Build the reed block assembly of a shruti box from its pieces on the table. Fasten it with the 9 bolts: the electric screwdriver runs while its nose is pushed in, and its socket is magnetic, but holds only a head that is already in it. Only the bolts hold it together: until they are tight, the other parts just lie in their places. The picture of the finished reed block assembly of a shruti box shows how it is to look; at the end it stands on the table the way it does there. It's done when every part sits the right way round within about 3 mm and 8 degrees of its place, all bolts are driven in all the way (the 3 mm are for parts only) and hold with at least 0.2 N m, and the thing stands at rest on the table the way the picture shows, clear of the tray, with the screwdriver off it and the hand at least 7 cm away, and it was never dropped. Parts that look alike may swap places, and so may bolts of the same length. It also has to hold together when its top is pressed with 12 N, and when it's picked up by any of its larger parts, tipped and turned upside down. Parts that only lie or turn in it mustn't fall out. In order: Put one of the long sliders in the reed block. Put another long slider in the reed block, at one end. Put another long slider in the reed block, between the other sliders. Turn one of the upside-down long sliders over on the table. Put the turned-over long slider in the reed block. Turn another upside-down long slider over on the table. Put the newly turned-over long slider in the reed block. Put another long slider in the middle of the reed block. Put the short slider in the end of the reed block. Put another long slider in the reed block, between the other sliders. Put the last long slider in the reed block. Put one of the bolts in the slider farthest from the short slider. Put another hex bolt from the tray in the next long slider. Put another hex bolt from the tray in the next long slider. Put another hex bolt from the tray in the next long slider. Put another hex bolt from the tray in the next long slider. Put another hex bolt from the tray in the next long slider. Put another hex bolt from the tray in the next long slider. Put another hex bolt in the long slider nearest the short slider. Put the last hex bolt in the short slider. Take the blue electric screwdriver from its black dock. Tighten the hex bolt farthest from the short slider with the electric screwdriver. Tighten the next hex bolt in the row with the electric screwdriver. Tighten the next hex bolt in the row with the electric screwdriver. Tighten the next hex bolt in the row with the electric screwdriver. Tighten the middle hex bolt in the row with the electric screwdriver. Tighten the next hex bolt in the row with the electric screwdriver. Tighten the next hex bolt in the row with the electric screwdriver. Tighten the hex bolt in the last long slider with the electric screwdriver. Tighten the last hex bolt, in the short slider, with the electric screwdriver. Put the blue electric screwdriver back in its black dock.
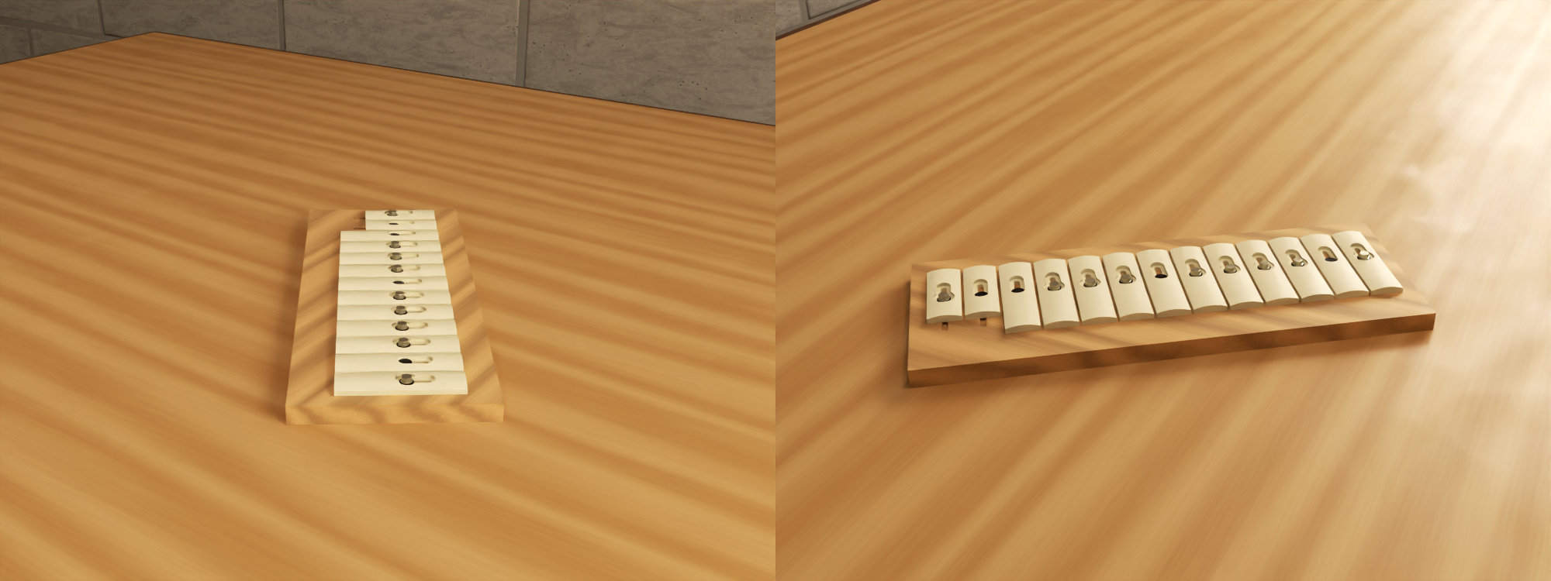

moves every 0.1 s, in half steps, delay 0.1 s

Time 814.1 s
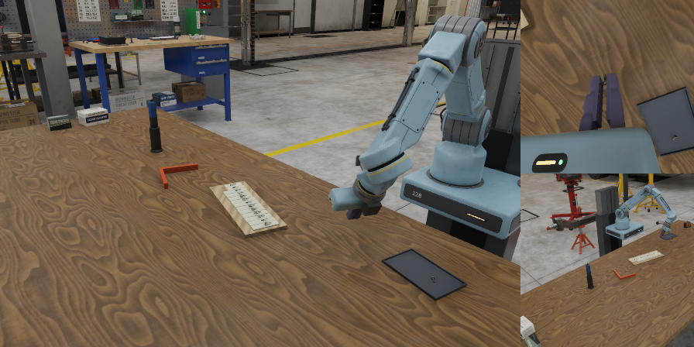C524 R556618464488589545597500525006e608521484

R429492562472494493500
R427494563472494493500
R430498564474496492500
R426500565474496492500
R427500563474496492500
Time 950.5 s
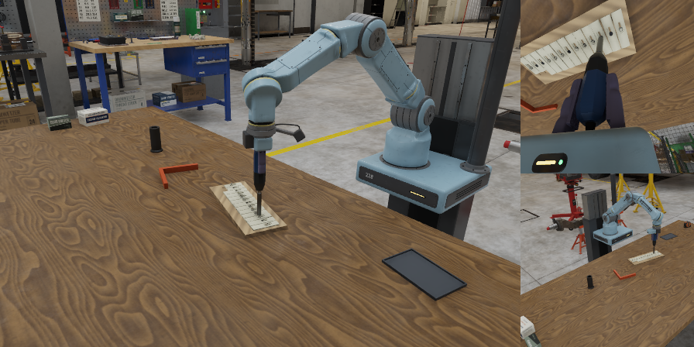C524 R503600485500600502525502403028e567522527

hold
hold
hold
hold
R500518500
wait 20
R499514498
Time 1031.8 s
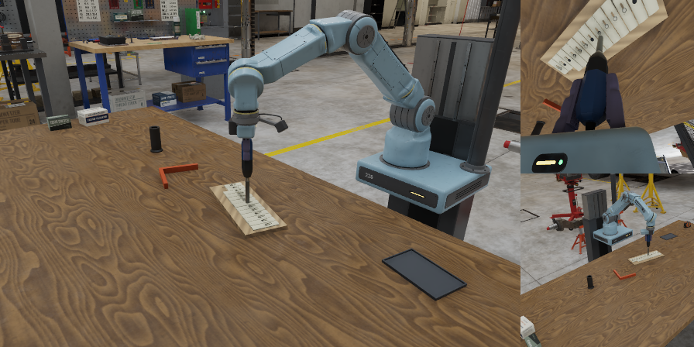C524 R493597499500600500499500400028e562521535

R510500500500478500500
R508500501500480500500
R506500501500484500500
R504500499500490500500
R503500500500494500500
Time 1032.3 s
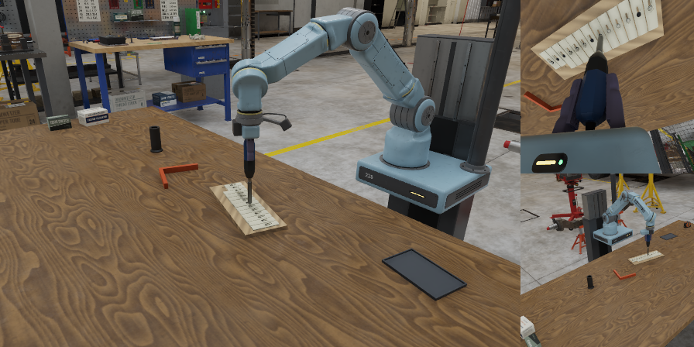C524 R496597500500600500519500402028e563519536

hold
R500498500
hold
hold
hold
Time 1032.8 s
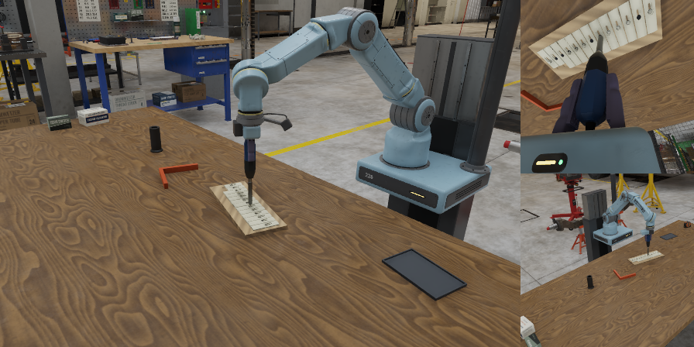C524 R496598499500600500521500402028e563519536

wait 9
R500502500
R500506500
R501504502
R502502503501500502500
hold
hold
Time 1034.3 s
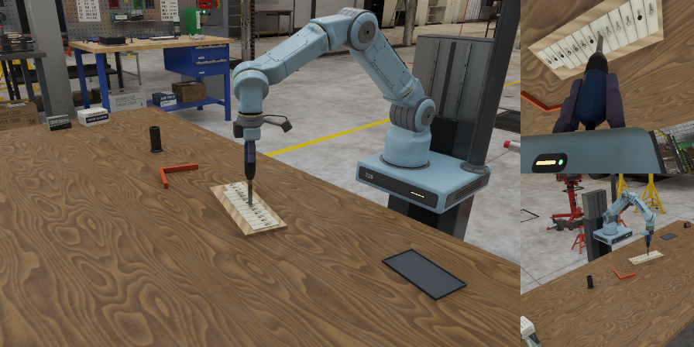C524 R496599500500600500521500402028e563519536

hold
hold
hold
hold
hold
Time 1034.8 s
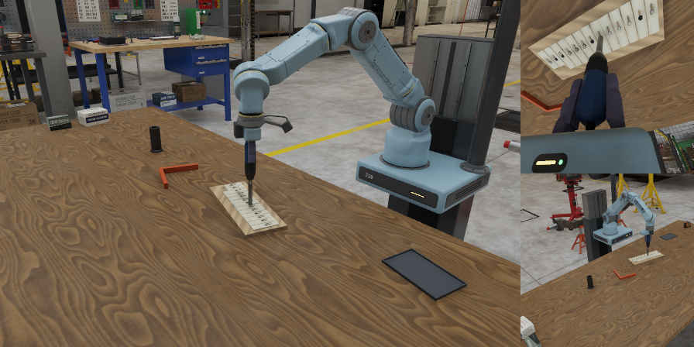C524 R496599500500600500521500402028e563519536

hold
hold
hold
hold
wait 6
R500500500
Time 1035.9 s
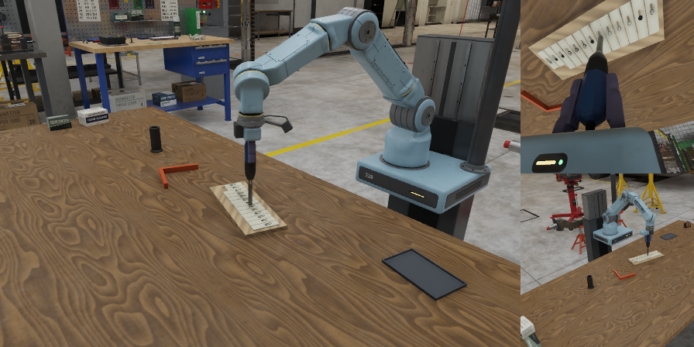C524 R496599500500600500521500402028e563519536

R500502500
R501504502
R501504502
R500506500
R500508500
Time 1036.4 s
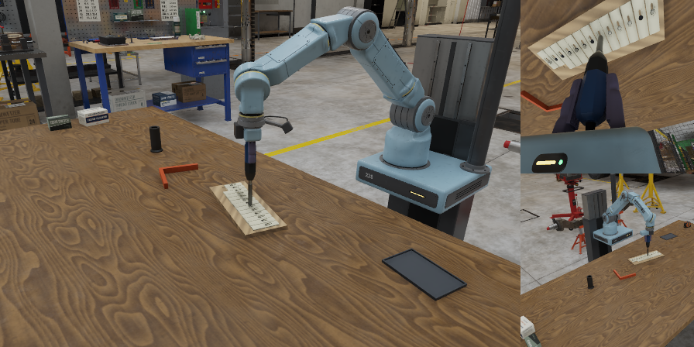C524 R496599500499600500521500402028e563519536

hold
R500508500
hold
hold
hold
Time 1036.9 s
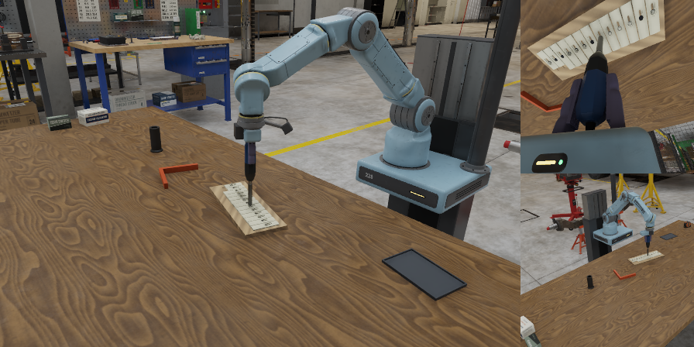C524 R496600500499600500521500402028e563519536

hold
hold
R500508500
hold
hold
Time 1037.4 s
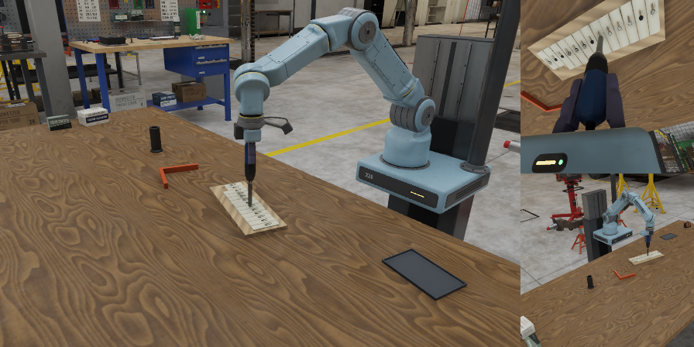C524 R496600500499600500521500402028e563519536

hold
R501508502
hold
R500508500
hold
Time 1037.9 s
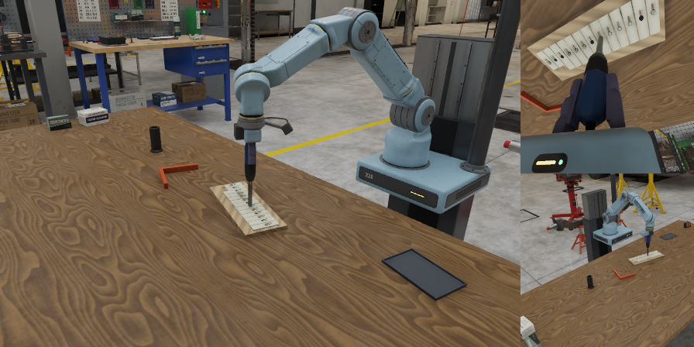C524 R496600500499600500522500402028e563519536

hold
hold
hold
R500508500
hold
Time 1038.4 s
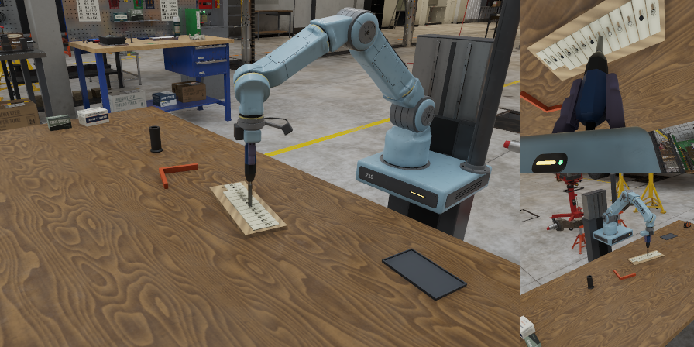C524 R496600500499600500521500402028e563519536

hold
R500508500
hold
R500510500
hold
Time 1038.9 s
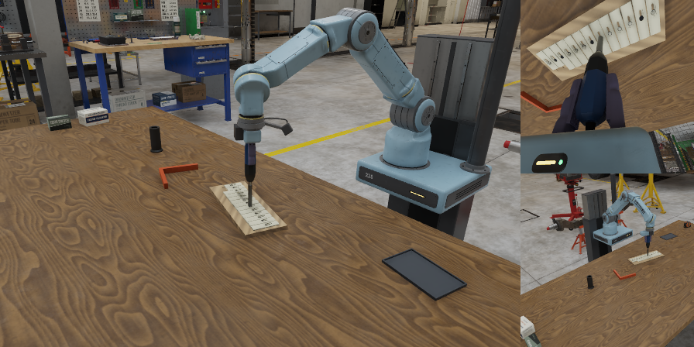C524 R496600500499600500521500402028e563519536

hold
hold
hold
hold
hold
